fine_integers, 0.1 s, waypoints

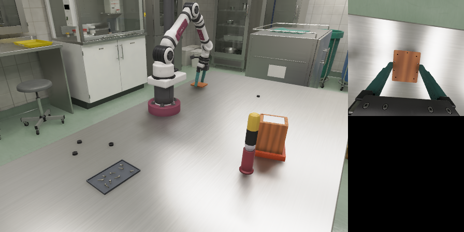R -40 422 33, -17 0 -99, -3 100 0, 73. Camera 745 -935 530, -53 73 -43, 81 59 0
-3975,42205,3272,460,-29680,22,7295

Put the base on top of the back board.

-3221,41848,3392,640,-29679,66,5500
